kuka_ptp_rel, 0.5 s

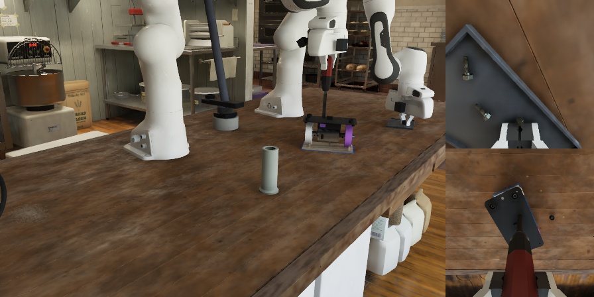R joints 33 -2 15 131 1 51 47, 400 21 265, -1 1 -100, -1 100 1, 27. L joints -17 28 2 138 -4 14 -128, 526 483 15, 0 0 -100, 89 -45 0, 2. Camera 974 -1153 396, -62 72 -30, 76 65 0

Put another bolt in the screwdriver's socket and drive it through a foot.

R: PTP_REL {A1 0.04, A2 -0.27, A3 0.04, A4 -0.17, A5 0.08, A6 0.41, A7 0.04}
R: GRIP(0.0)
L: PTP_REL {A1 -0.06, A2 -0.53, A3 0.07, A4 0.17, A5 0.01, A6 0.35, A7 0.00}
L: GRIP(3.6)
